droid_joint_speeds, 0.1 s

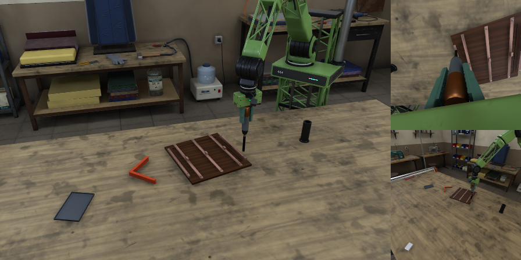R joints -7 46 96 1 38 125, 905 101 197, 0 1 -100, 88 -48 0, 30. Torso joints 700. Base. Camera 2019 680 874, -69 -53 -50, -60 80 -1

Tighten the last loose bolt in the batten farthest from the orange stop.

[0.00, 0.01, 0.00, 0.00, -0.01, -0.01, 0.81, 0.000, 0.000, 0.000, 0.00]
